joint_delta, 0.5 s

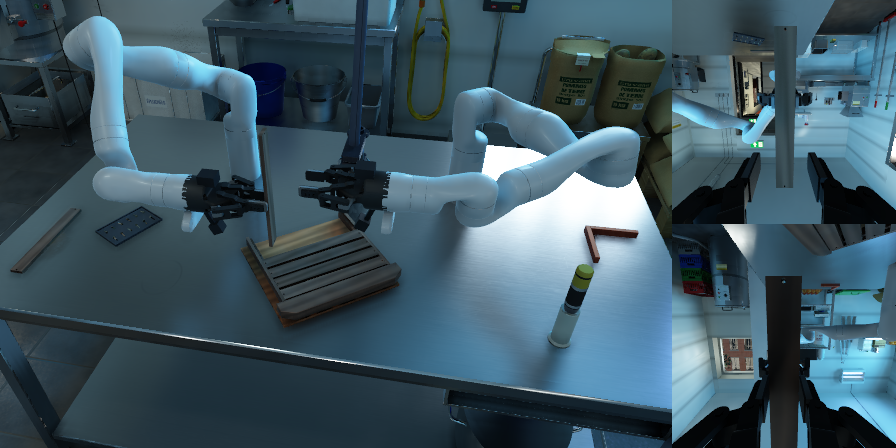R joints -30 59 -35 93 -64 72 -40, 561 -108 278, 0 100 0, -100 0 0, 30. L joints -36 82 -85 94 -16 33 99, 559 9 331, 0 -100 0, 100 0 0, 50. Camera 1415 219 914, -78 -15 -61, -19 98 0

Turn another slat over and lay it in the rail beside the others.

R506500497503494492503490
